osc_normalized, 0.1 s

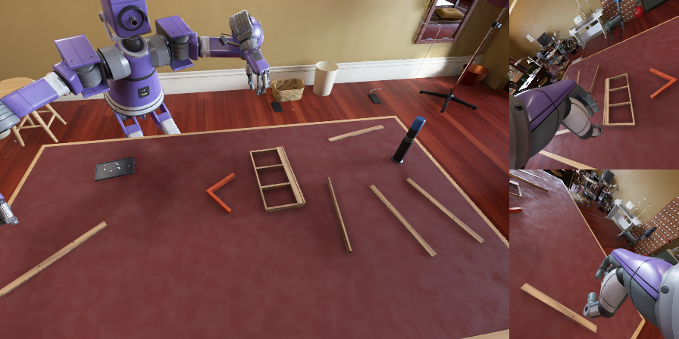R 540 -530 223, 0 -1 -100, 98 19 0, 19, tips 17 23 107, 17 71 108, 6 44 74, -10 40 66. L 508 280 282, -1 0 -100, -100 0 1, 26, tips 15 -26 125, 24 -68 126, 6 -67 125, -10 -41 66. Base. Camera 1195 -288 789, -52 44 -73, 63 78 2

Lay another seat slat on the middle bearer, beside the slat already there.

[0.001, -0.005, -0.133, 0.000, 0.000, 0.000, 0.60, 0.000, 0.000, 0.000, 0.000, 0.000, 0.000, 0.000, 0.000, 0.000, 0.000, 0.000, 0.000, 0.000, 0.000, 0.000, 0.000, 0.000, 0.000, 0.46, 0.000, 0.000, 0.000, 0.000, 0.000, 0.000, 0.000, 0.000, 0.000, 0.000, 0.000, 0.000, 0.000, 0.000, 0.000]
